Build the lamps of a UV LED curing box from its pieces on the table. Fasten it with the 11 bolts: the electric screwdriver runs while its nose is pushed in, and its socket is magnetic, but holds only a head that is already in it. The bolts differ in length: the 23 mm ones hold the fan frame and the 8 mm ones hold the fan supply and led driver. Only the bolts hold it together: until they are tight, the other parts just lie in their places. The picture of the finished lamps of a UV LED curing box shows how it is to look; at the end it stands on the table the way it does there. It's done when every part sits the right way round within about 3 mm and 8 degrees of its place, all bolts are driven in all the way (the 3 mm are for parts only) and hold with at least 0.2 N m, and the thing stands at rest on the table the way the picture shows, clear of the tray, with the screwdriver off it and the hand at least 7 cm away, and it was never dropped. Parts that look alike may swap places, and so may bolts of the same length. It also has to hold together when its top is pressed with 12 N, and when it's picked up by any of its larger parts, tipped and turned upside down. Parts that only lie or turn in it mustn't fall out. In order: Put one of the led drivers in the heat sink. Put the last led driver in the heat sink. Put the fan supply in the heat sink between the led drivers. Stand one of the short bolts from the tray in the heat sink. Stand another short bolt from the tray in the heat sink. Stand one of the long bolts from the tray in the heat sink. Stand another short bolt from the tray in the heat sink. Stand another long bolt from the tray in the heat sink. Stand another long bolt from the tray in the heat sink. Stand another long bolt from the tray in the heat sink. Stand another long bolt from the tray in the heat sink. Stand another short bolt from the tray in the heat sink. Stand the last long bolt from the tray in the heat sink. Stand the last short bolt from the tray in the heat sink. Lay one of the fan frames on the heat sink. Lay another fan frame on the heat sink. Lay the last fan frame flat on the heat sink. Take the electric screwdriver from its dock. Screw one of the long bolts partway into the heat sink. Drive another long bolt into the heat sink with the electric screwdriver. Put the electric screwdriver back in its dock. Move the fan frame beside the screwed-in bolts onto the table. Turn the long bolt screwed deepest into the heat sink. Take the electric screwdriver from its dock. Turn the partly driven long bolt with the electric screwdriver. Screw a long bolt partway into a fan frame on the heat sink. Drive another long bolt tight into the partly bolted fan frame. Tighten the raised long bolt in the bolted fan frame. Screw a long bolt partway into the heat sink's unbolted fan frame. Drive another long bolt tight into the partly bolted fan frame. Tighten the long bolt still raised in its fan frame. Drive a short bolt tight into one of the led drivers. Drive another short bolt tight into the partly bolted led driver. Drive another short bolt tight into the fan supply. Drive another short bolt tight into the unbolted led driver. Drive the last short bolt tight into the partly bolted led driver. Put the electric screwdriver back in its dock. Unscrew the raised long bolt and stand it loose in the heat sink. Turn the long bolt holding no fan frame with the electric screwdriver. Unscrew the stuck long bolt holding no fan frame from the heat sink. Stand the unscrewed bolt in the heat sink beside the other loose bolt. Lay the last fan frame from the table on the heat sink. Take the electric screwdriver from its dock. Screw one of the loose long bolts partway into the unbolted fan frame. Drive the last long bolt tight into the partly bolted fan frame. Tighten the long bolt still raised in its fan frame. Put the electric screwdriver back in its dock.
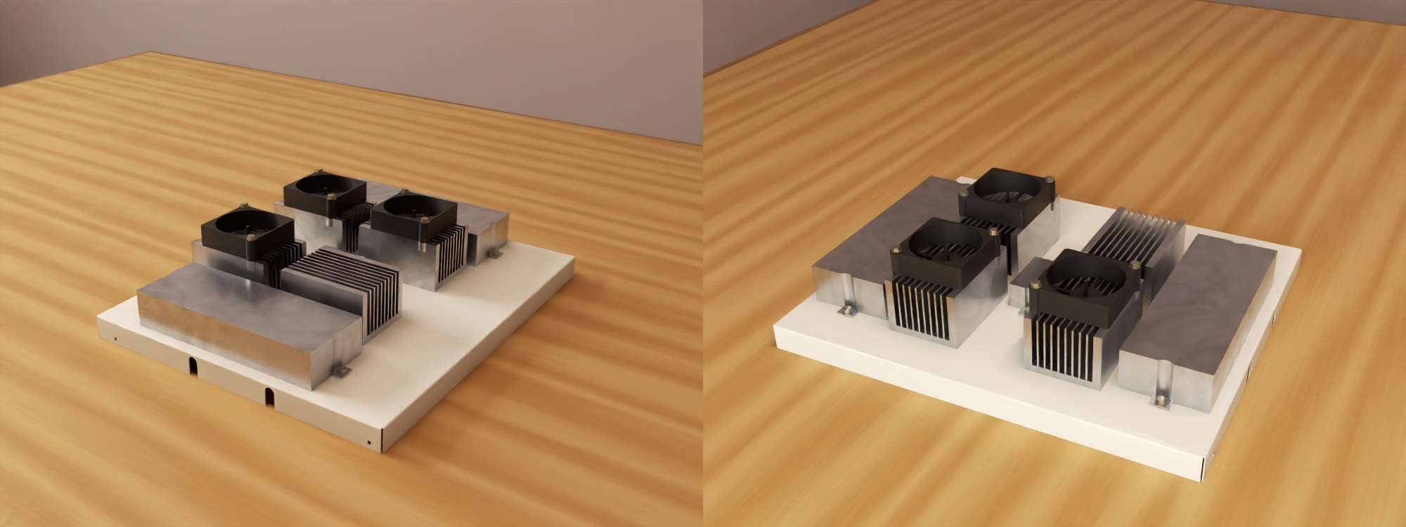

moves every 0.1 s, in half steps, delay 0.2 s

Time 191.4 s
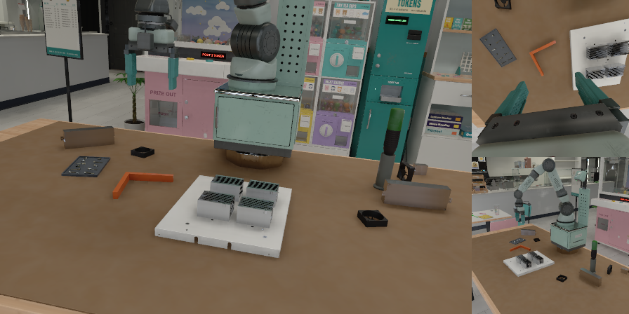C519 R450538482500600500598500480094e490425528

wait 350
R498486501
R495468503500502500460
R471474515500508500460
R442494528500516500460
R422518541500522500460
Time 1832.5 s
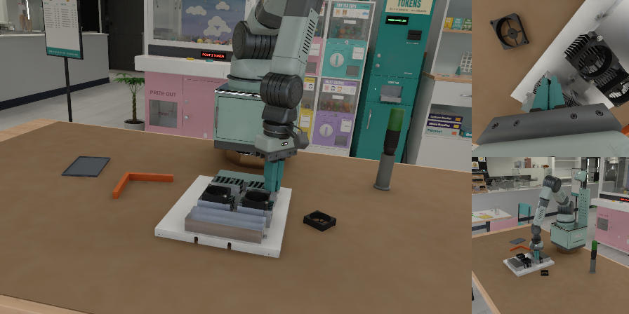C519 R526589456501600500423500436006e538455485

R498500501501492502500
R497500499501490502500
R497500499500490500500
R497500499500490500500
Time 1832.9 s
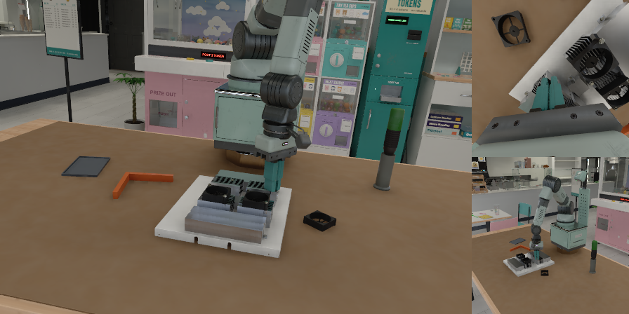C519 R526589456501600500427500431006e538455485

R497500499498490501500
R497500499498490501500
R497500499500490500500
R500500500500490500500
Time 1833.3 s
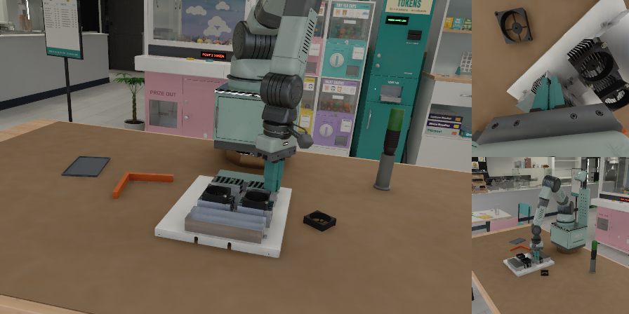C519 R526589456501600500432500426006e537455485

R500500500500490500500
R500500500500490500500
R500500500500490500500
R500500500500490500500
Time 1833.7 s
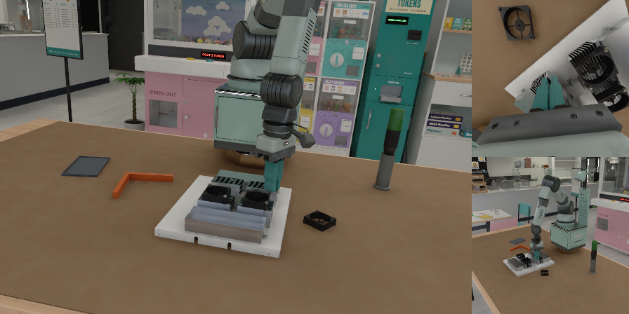C519 R526589457501600500438500422006e537454485

R500500500500490500500
R500500500500490500500
R500500500500490500500
R500500500500490500500
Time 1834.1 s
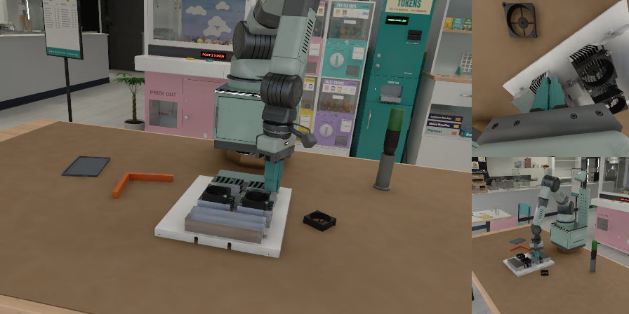C519 R526589457501600500443500418006e536454485

R500500500500490500500
R500500500500490500500
R500500500500490500500
R500500500500490500500
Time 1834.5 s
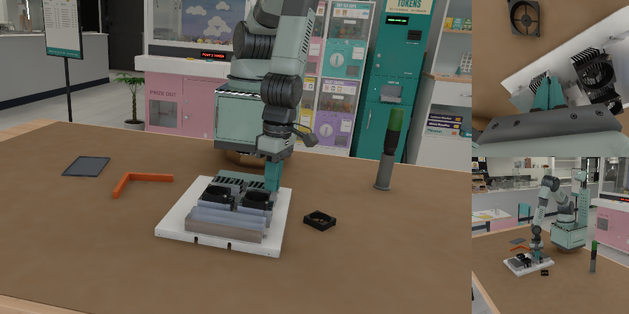C519 R526589457501600500449500414006e535454485

R500500500500490500500
R502500499500490500500
R502500499500490500500
R502500499500490500500
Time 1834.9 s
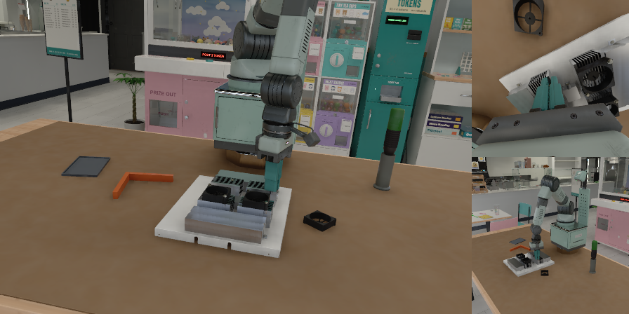C519 R526589457501600500455500411006e535454485

R500500500500492500500
R500500500500492500500
R500500500500494500500
R500500500500494500500
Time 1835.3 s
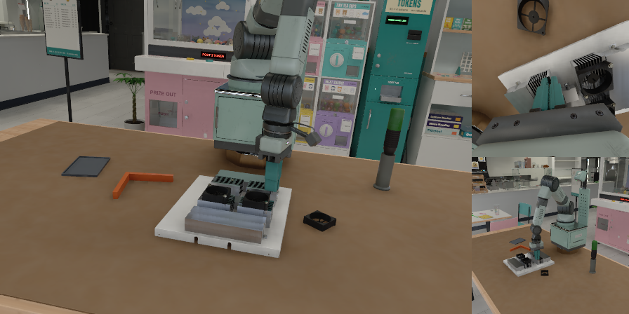C519 R526589457501600500461500408006e534454485

hold
hold
hold
hold
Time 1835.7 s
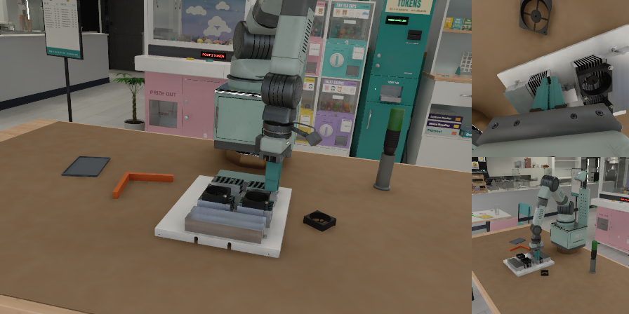C519 R526589457501600500463500407006e534454485

hold
hold
hold
hold
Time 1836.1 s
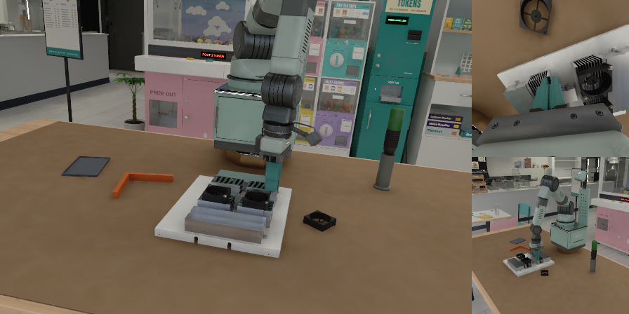C519 R526589457501600500463500407006e534454485

hold
hold
hold
R500498500
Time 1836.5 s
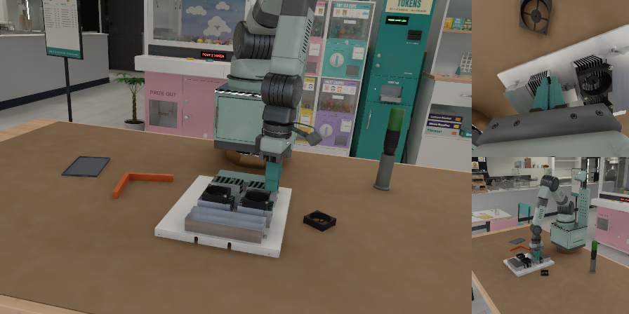C519 R526589457501600500463500407006e534454485

R500496500
hold
hold
hold
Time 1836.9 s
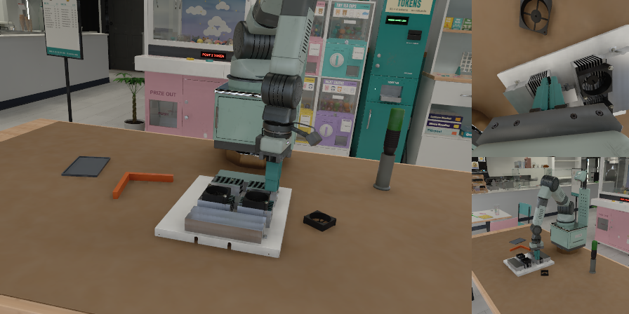C519 R526589457501600500463500407006e534454485

hold
hold
hold
hold
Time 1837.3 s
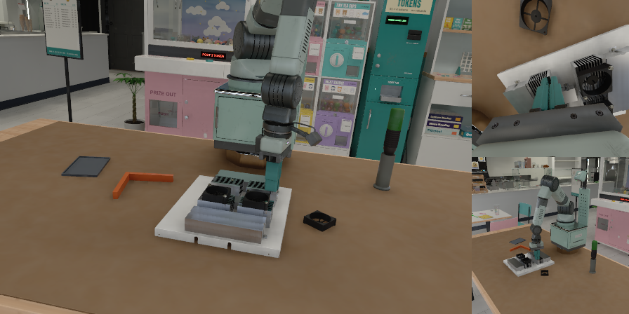C519 R526589457501600500463500407006e534454485

hold
hold
hold
R500494500500498500500
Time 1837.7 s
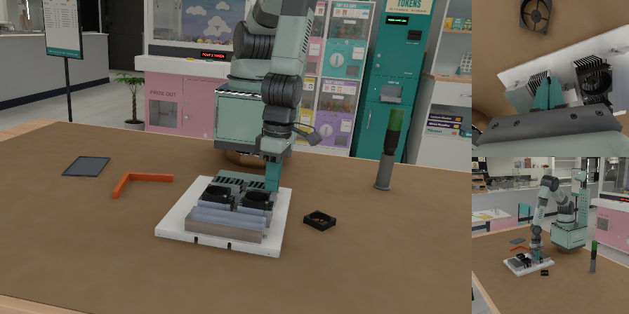C519 R526589457501600500463500407006e534454485

hold
R500494500500496500500
R500494500500494500500
R500494500500492500500
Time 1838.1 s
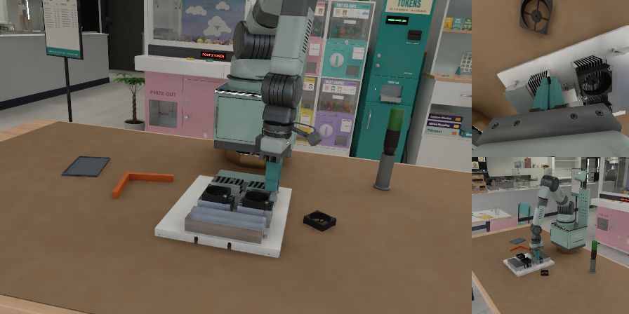C519 R526589457500600500465500406006e534454485

R500494500500490500500
R500494500500490500500
R500494500500490500500
R499494498500490500500
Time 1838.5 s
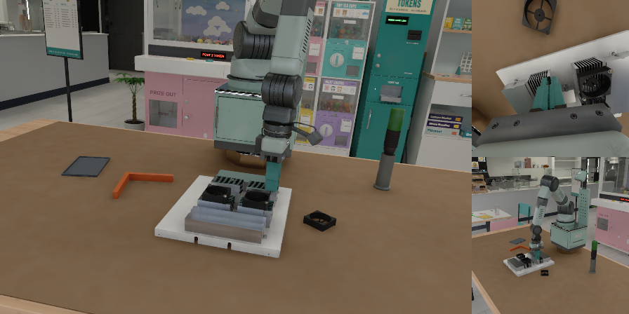C519 R526589457500600500471500404006e534454485

R499494498500490500500
R499494498500490500500
R500494500497490499500
R500494500497490499500
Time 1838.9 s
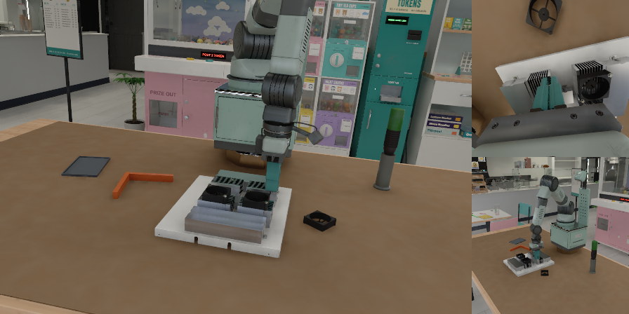C519 R526589457500600501477501403006e533454485

R500494500500490500500
R500494500502490499500
R500494500500490500500
R500494500500490500500
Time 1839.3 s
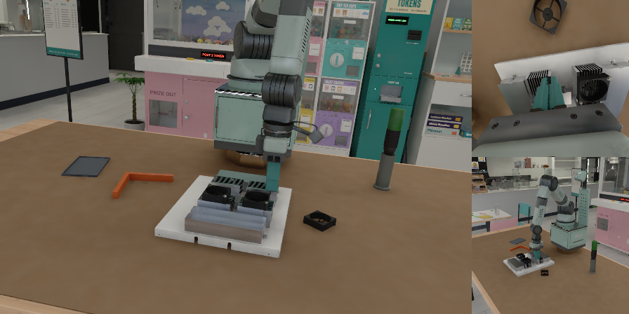C519 R526589457501600500484500401006e532454484

R500494500500490500500
R500494500500490500500
R500494500500490500500
R500494500500490500500
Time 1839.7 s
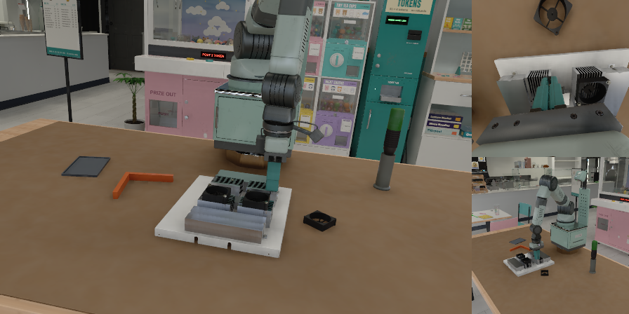C519 R526589457501600500491500400006e531453484

R499494498500490500500
R500494500500490500500
R500494500500492500500
R500494500500492500500
